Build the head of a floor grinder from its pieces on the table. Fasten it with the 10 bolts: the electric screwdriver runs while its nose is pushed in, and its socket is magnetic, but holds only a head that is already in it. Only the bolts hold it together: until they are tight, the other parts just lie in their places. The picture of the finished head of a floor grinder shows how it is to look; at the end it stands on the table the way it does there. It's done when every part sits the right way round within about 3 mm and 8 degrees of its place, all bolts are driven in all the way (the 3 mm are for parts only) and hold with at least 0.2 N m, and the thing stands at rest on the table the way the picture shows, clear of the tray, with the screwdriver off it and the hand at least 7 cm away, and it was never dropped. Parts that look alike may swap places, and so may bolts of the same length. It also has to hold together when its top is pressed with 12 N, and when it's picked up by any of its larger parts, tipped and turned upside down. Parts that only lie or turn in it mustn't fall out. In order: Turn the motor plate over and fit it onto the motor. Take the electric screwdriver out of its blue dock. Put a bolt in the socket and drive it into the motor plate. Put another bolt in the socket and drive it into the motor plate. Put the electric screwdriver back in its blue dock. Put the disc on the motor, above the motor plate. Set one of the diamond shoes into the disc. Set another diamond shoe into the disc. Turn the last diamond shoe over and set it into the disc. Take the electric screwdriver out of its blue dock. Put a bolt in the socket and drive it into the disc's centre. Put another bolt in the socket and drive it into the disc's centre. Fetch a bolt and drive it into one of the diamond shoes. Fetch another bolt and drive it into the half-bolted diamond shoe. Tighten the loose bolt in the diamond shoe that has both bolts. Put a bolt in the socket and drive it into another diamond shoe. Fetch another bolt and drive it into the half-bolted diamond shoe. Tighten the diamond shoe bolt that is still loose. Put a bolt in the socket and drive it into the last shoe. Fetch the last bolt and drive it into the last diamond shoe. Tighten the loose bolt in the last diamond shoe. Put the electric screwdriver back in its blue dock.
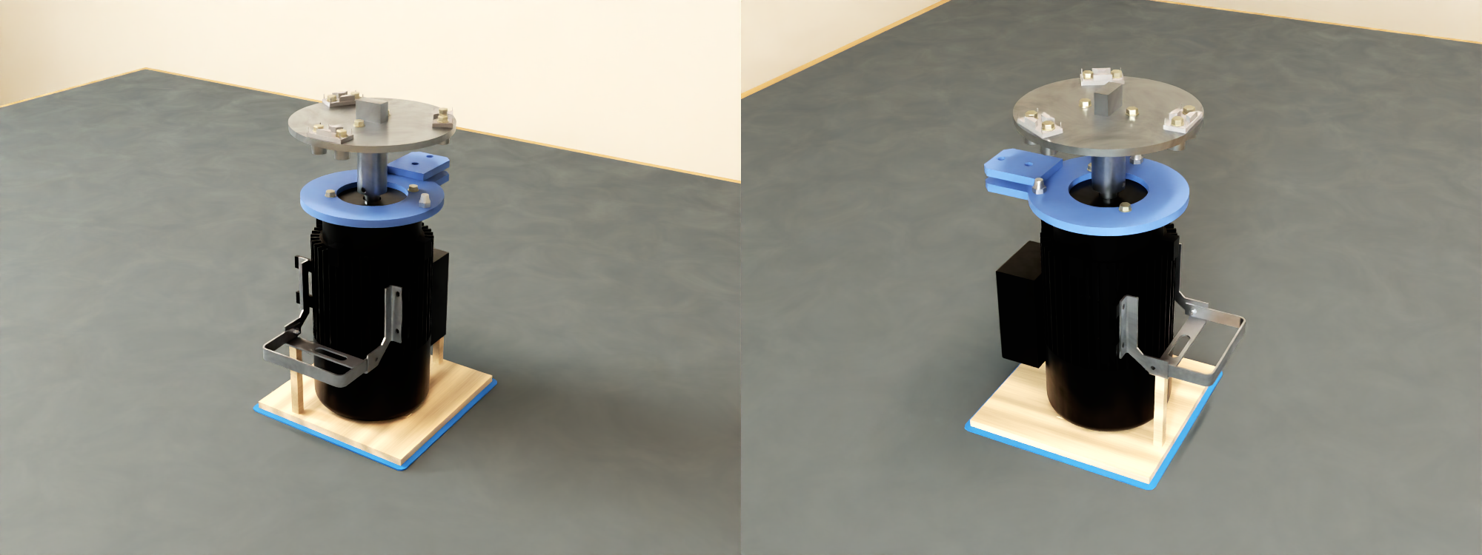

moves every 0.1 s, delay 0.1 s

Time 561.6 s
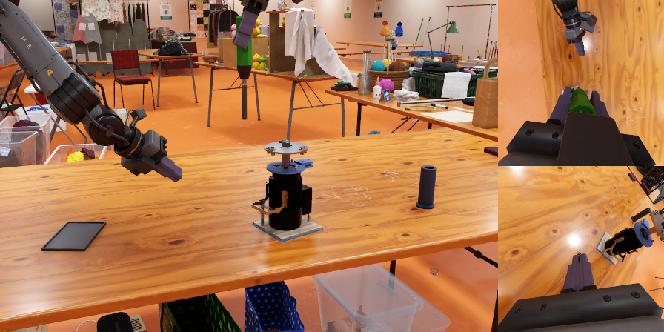C516 R460587517561564547578442477001e372485503 L495515520465594497490499599037e586440553

R520489500516509500500 L500499500
R519489500516508500500
R519489501516507500500
R520489501516507501500
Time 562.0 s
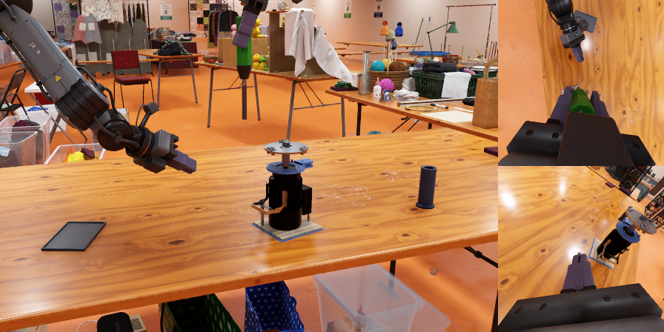C516 R469582518567552553574451454001e378489504 L495515520465594497490499599037e586440553

R519489501516507501500
R518488500517506501500
R518488500517505501500
R519488500517505501500
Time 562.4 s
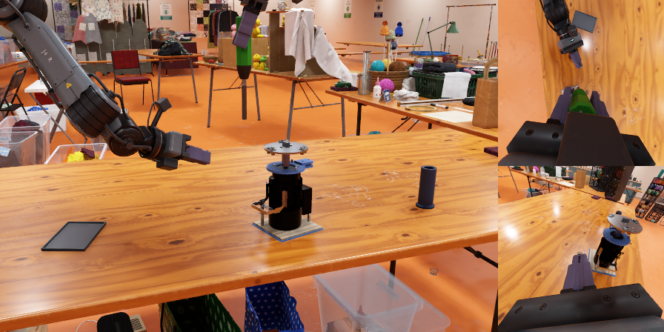C516 R477577518572539558569467436001e385492504 L495515520465594497490499599037e586440553

R519488501517505502500
R519488500517504502500
R521487500516503501500
R524486502514502501500
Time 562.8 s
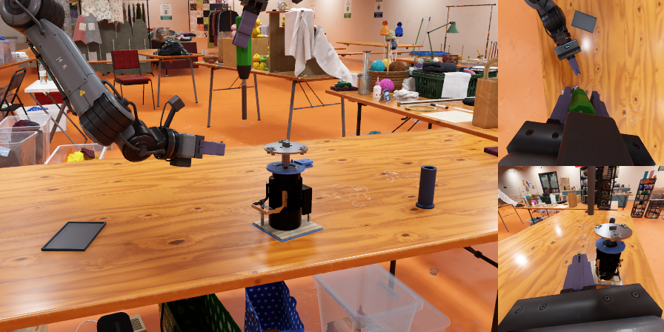C516 R486571519575525561565487425001e393495503 L495515520465594497490499599037e586440553

R525487505509501501500
R523488507504501501500
R516491508
R509495507
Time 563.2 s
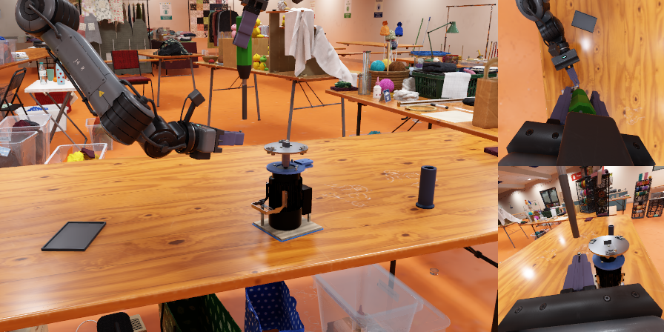C516 R496565521576518562564497423001e400498504 L495515520465594497490499599037e586440553

R504498502
hold
hold
R500500500
hold
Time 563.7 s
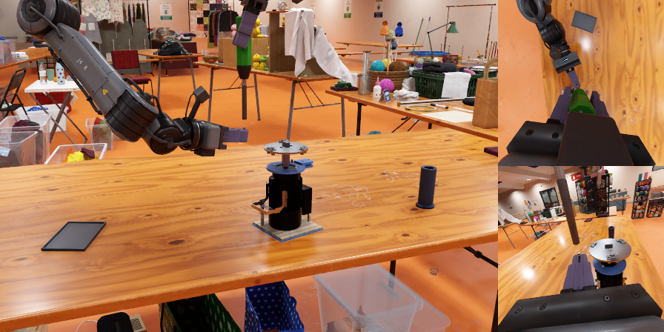C516 R498564522576519562563497423001e400498506 L495515520465594497490499599037e586440553

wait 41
L500500500
L500503500
L500506500
L501506500
L501505500
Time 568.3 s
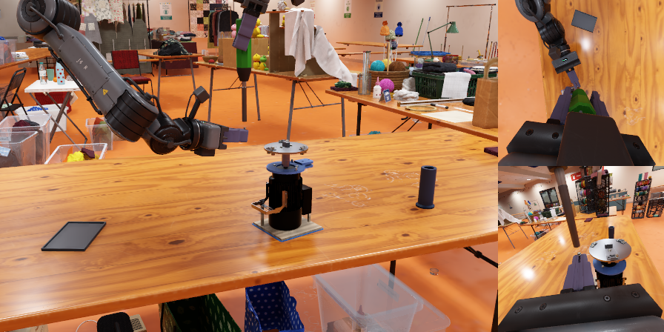C516 R498564522576519562563497423001e400498506 L495517520465594497490499599037e586442553

L500504500
L500503500
L500502500
L501501500
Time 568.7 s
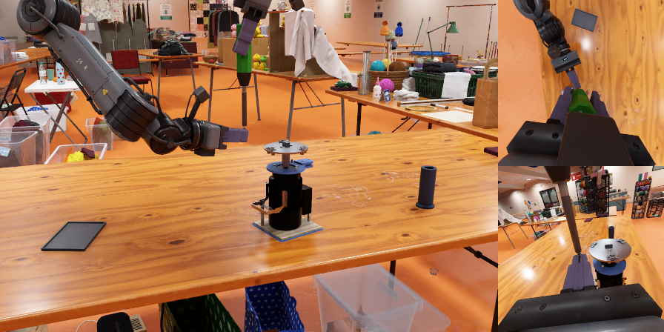C516 R498564522576519562563497423001e400498506 L495519520465594497490499599037e586443553

L501501500
L500502500
L500503500
L500504500
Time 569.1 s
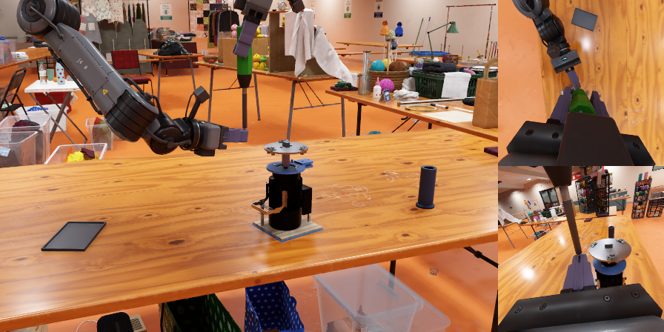C516 R498564522576519562564497423001e400498506 L495520520465594497489499599037e585444553

L500504500
L500504500
R501497500 L500504500
L501504500
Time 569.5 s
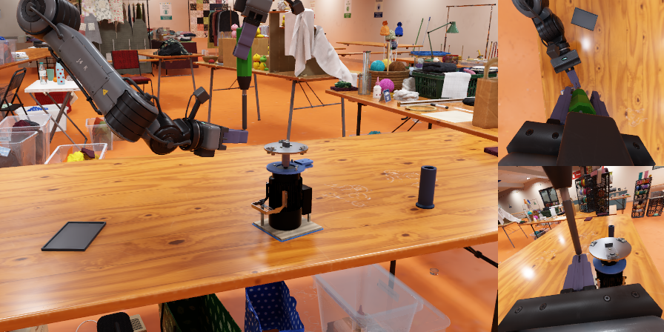C516 R498565522576520562563497423001e400498506 L495521520465594497490499599037e585444554

hold
L500501500
L500499500
L499497500
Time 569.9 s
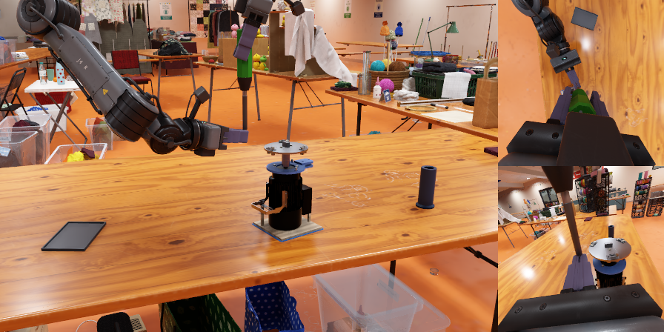C516 R498565522576519562563497423001e400498506 L495521520465594497490499599037e585444554

L499498500
L500499500
L500499500
hold
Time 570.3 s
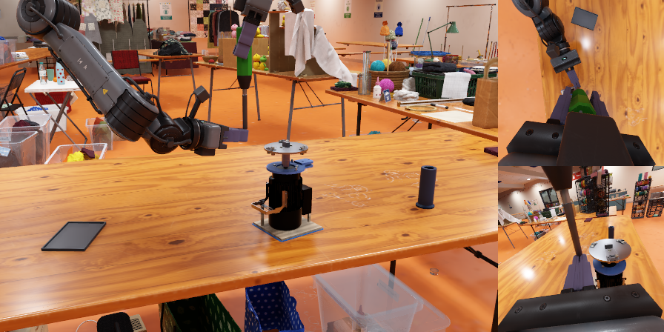C516 R498564522576519562563497423001e400498506 L495521520466594497490499599037e585444553

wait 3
R500500500500500500514
R500500500500500500512
hold
hold
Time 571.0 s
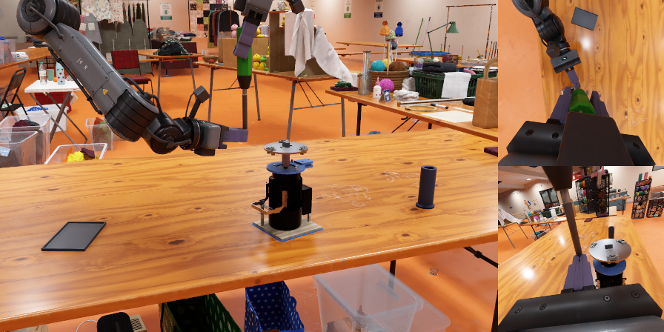C516 R498564522576519562564497423000e400498506 L495521520465594497489499599037e585444553

hold
hold
hold
R497501498
R494502496
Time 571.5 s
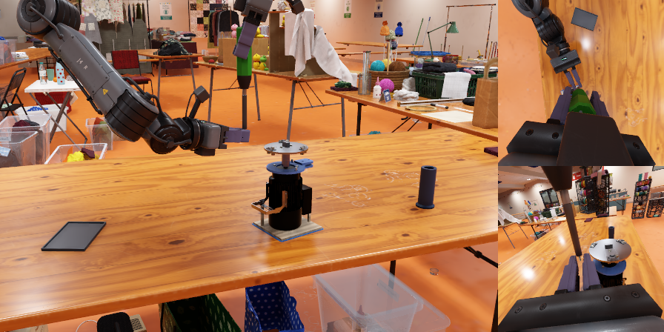C516 R498564522576518562564497423012e400498506 L495521520465594497490499599037e585444554

R487501491
R481499487e489494489
R473494484 L502499498
R467488482 L506499496
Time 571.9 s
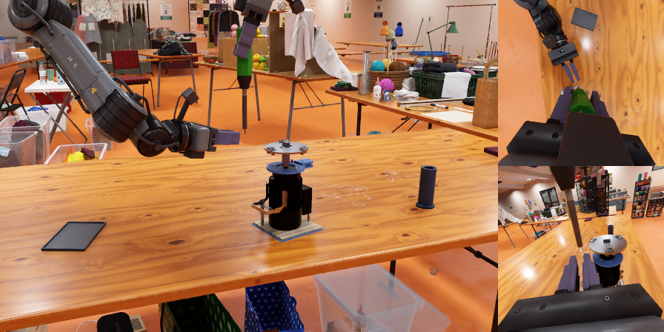C516 R491564518576519562564497423012e397496503 L495521520465594497490499599037e585444554

R467487484 L512499493
R472488486 L519499490e508492507
R481490490 L523499488
R488494494 L524500487
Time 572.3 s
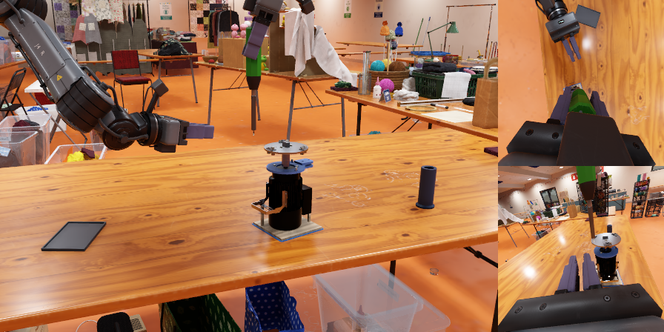C516 R477559511576519562563497423012e386492501 L502521516465594497490499599037e588442556

R494497497 L519505490
R498499499 L512510494
R499500500 L505511498
L502509500
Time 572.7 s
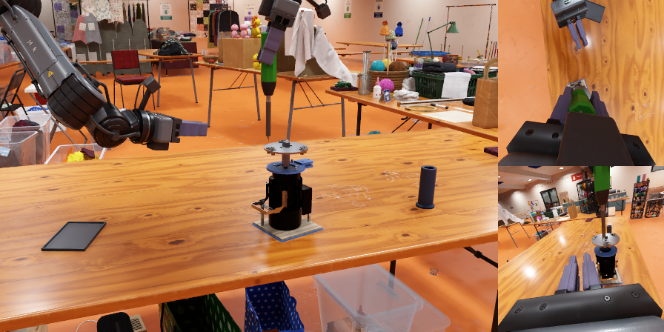C516 R475557510576519562563497423012e383490500 L509524513465594497490499599037e590442559

L501505500
hold
hold
hold
hold
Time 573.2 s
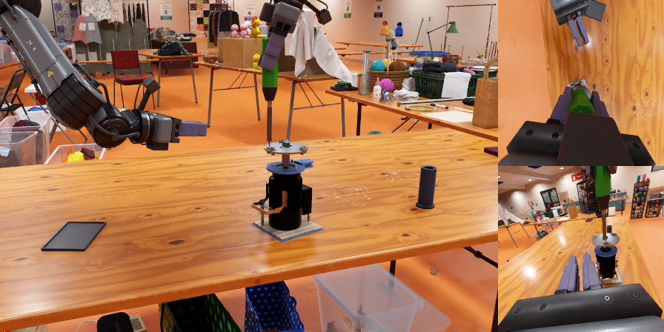C516 R475558510576519562564497423012e383490500 L509526513465594497490499599037e590443560

hold
hold
hold
hold
L500499500
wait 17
L500500500
hold
L500500500
L500500499
L500501500
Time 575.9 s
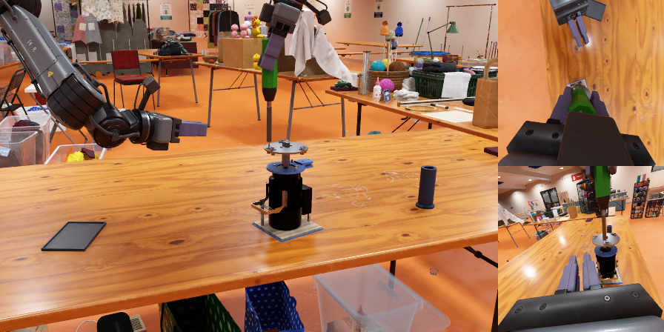C516 R475558510576519562564497423012e383490500 L509526513465594497490499599037e590443560

L500501500
L500501500
L500501500
hold
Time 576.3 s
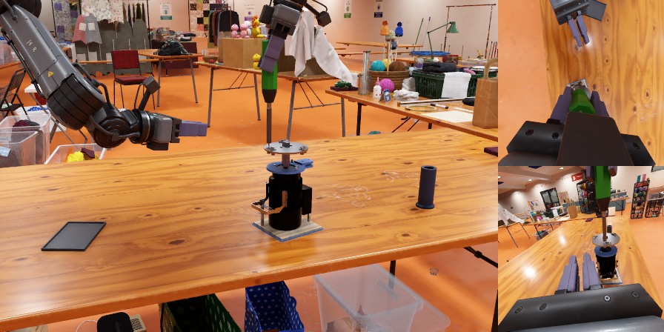C516 R475558510576519562564497423012e383490500 L509527513465594497489499599037e590444560

hold
hold
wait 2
L500500500
L500501499
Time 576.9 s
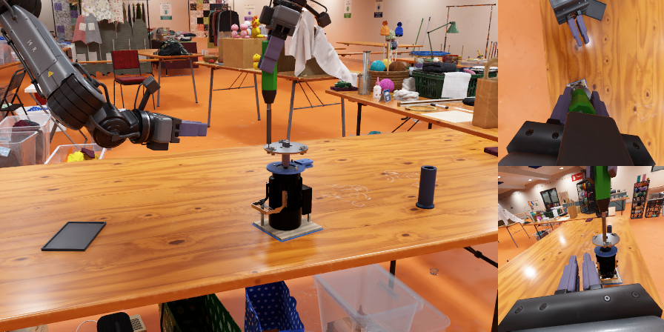C516 R475558510576519562564497423012e383490500 L509528513465594497490499599037e590444560

L500501500
L500501500
hold
L500500500
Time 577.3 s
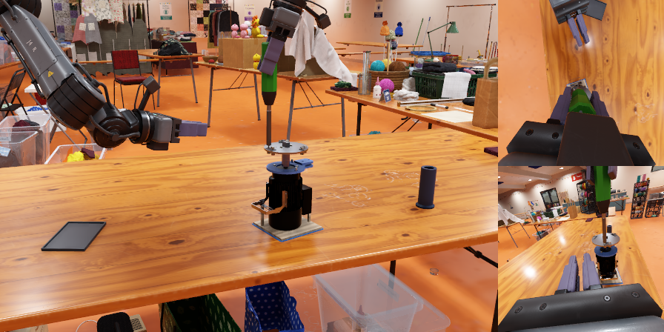C516 R475558510576519562564497423012e383490500 L509529513465594497490499599037e589445560

hold
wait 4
L500501500
L501503500
L501504500
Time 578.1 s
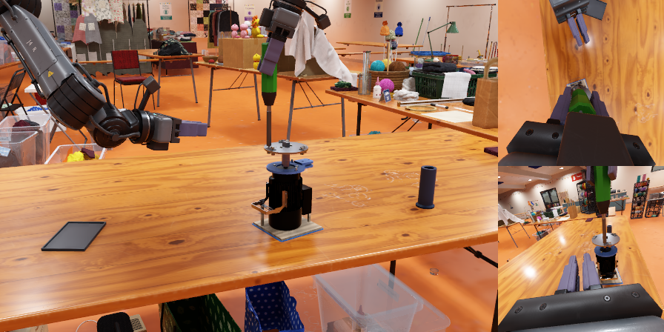C516 R475558510576519562564497423012e383490500 L509529513465594497490499599037e589445560

L500504500
L500504500
hold
hold
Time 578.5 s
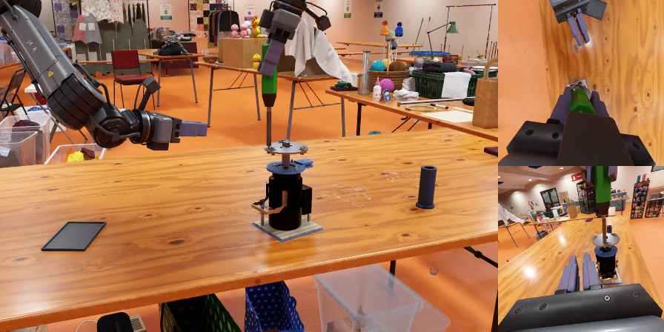C516 R475558510576519562564497423012e383490500 L509529513465594497490499599037e589445560

hold
hold
L500503500
hold
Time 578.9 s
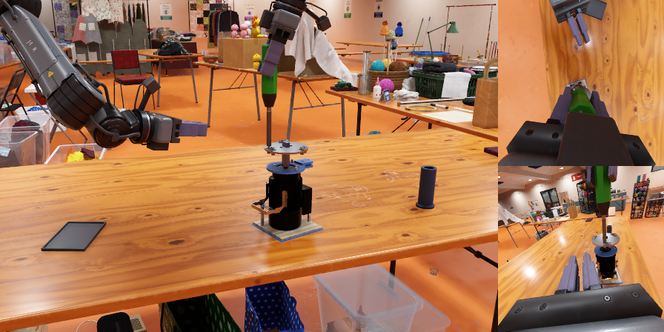C516 R475558510576519562564497423012e383490500 L509530513465594497490499599037e589445560

hold
L500501500
L500499500
L500499500
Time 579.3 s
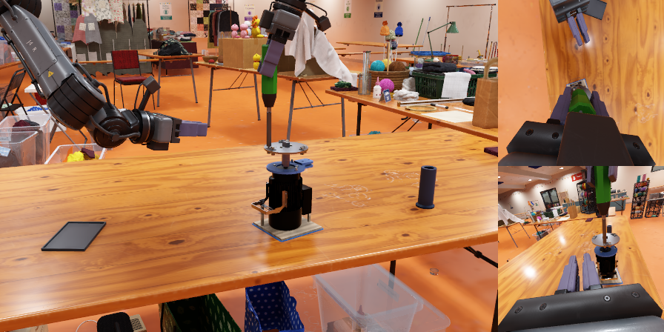C516 R475558510576519562564497423012e383490500 L509529513465594497490499599037e589445560

hold
hold
hold
hold
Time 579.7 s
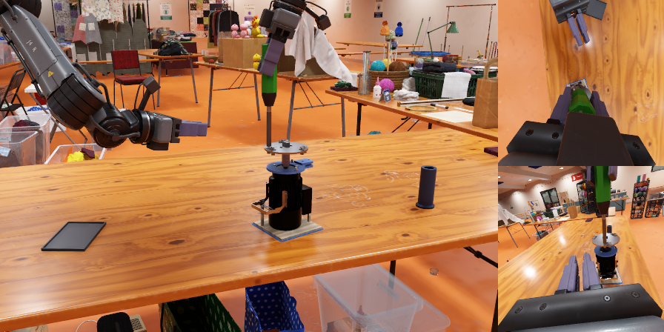C516 R475558510576519562564497423012e383490500 L509529513465594497490499599037e589445560

hold
L500502500
L500503500
L500503500
L500503500
L500503500
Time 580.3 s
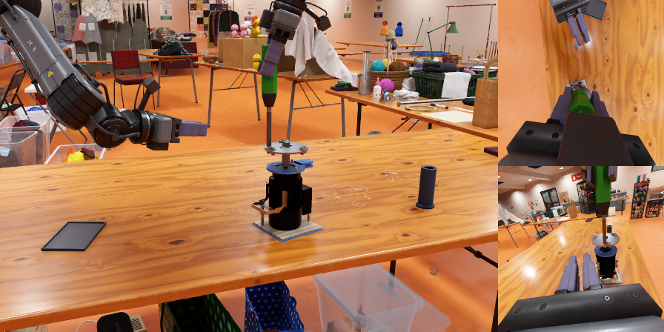C516 R475558510576519562564497423012e383490500 L509529513465594497490499599037e589445560

L500503500
hold
hold
L500503500
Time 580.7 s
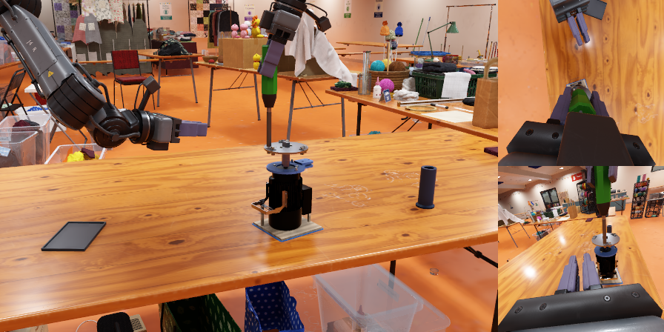C516 R475558510576519562564497423012e383490500 L509530513465594497489499599037e589445560

hold
hold
hold
hold
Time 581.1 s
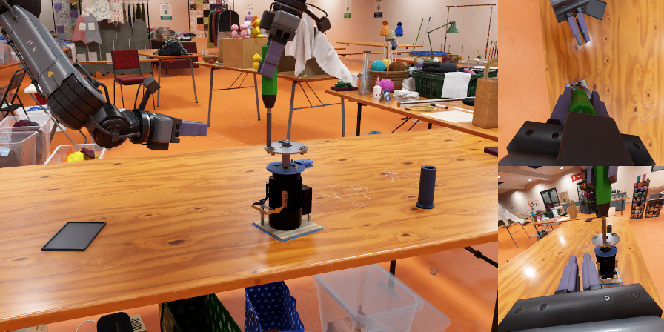C516 R475558510576519562564497423012e383490500 L509530513465594497489499599037e589446560

hold
hold
hold
L500503500
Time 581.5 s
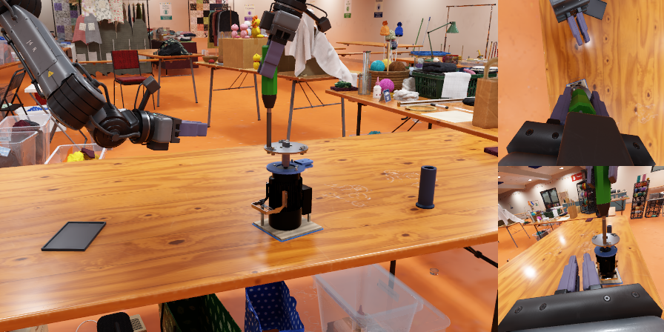C516 R475558510576519562564497423012e383490500 L509530513465594497489499599037e589446560

hold
hold
hold
hold
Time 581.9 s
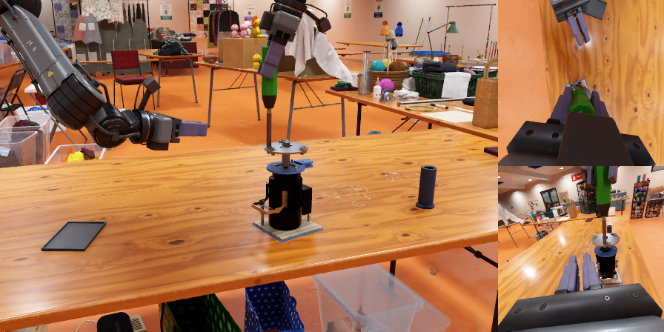C516 R475558510576519562564497423012e383490500 L509530513465594497489499599037e589446560

hold
L500503500
hold
hold
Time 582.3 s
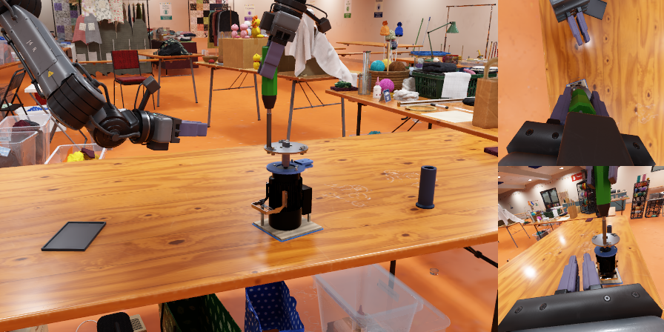C516 R475558510576519562564497423012e383490500 L509530513465594497489499599037e589446560

hold
hold
hold
hold
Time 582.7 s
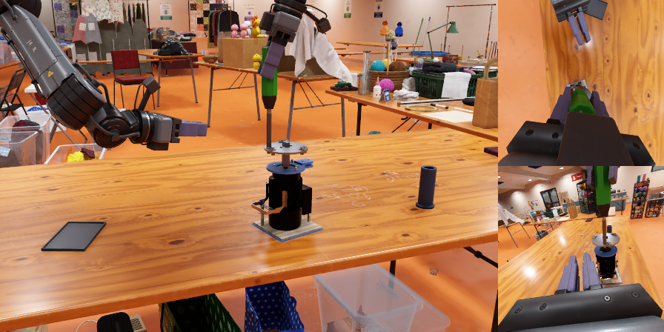C516 R475558510576519562564497423012e383490500 L509531513465594497489499599037e589446560

hold
hold
L500503500
hold
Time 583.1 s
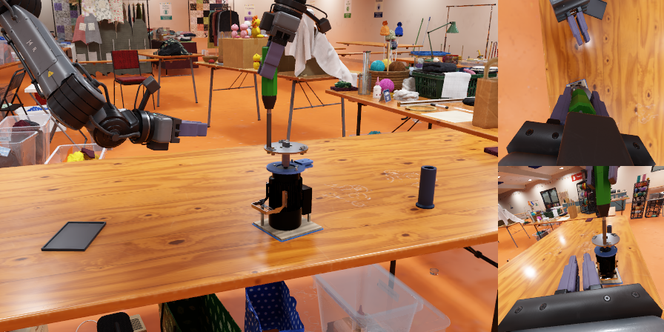C516 R475558510576519562564497423012e383490500 L509531513465594497489499599037e589446560

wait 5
L500502500
L500499501
L500496501
L500493500e501493498
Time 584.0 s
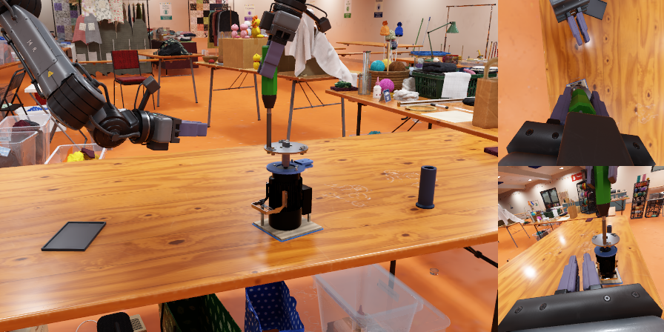C516 R475558510576519562564497423012e383490500 L509530513465594497489499599037e589446560

L501491498
L504491494
L505495492
L505497492
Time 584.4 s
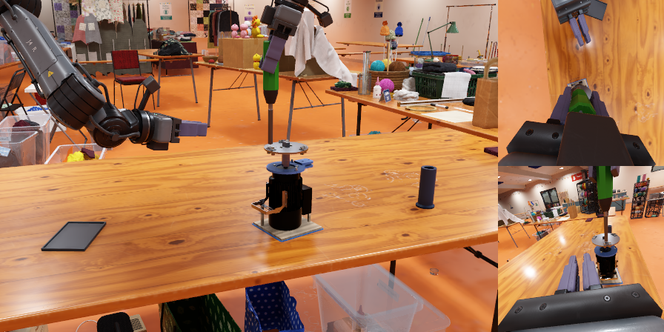C516 R475557510576519562564497423012e383490500 L510527511465594497490499599037e590443559

L504499494
L502500497
L501502500
L500502501
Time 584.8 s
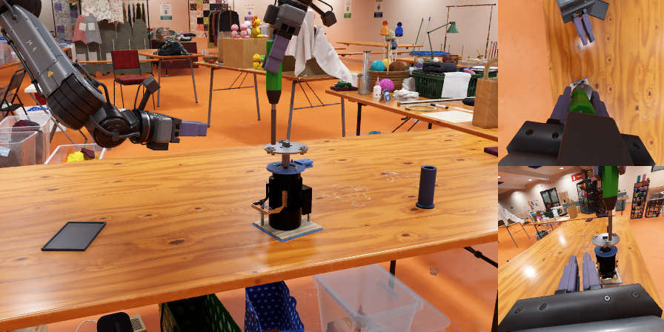C516 R475557510576519562564497423012e383490500 L511527509465594497490499599037e589443559

L500501500
hold
L500500500
L500501500
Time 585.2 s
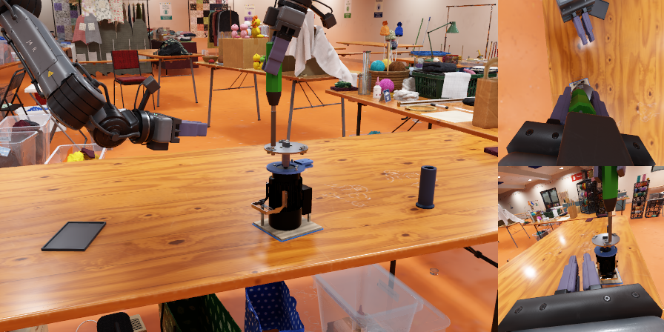C516 R475557510576519562564497423012e383490500 L511528509465594497490499599037e589443559

hold
L500501500
L500501500
hold
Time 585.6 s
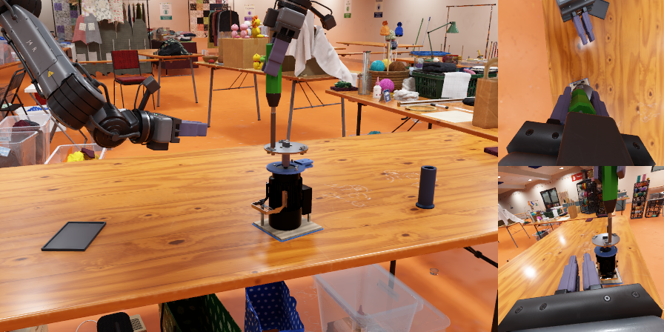C516 R475557510576519562564497423012e383490500 L511529509465594497490499599037e589444559

hold
hold
hold
hold
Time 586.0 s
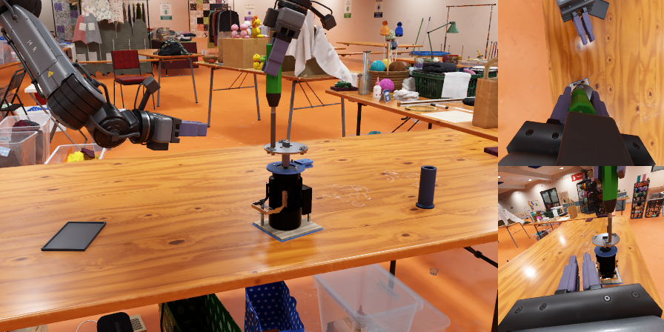C516 R475558510576519562564497423012e383490500 L511529509465594497490499599037e589444559

L500503500
L500505500
L500505500
L500505500
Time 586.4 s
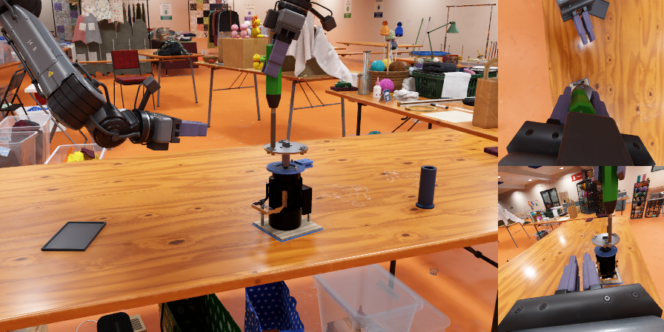C516 R475558510576519562564497423012e383490500 L511530509465594497489499599037e589444559

hold
hold
L500503500
hold
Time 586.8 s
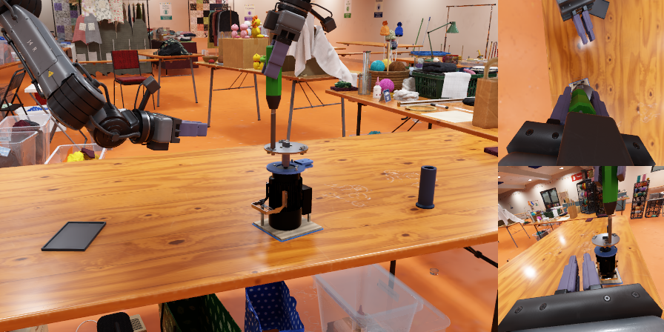C516 R475558510576519562564497423012e383490500 L511530509465594497490499599037e589444559

L500503500
hold
hold
hold
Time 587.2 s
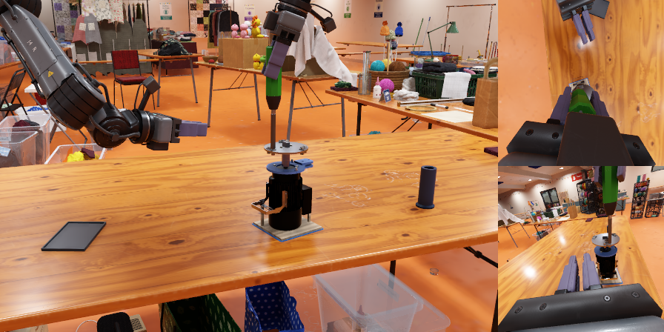C516 R475558510576519562564497423012e383490500 L511530509465594497490499599037e589444559

L500503500
hold
hold
L500503500
